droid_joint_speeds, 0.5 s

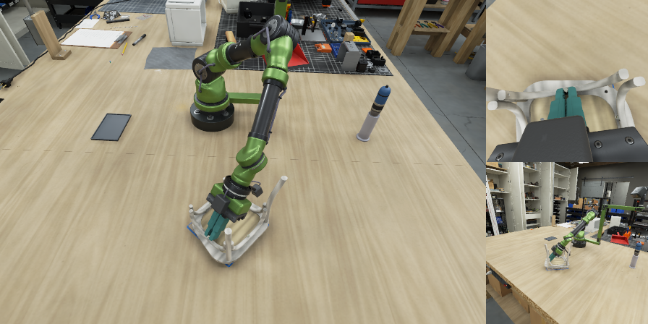R joints -55 53 -50 101 3 25 52, 514 49 39, 46 -41 -79, -66 -75 0, 6. Camera 835 110 656, -68 1 -73, -2 100 3

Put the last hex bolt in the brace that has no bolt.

[-0.01, 0.01, -0.01, 0.00, 0.00, 0.00, 0.01, 0.77]
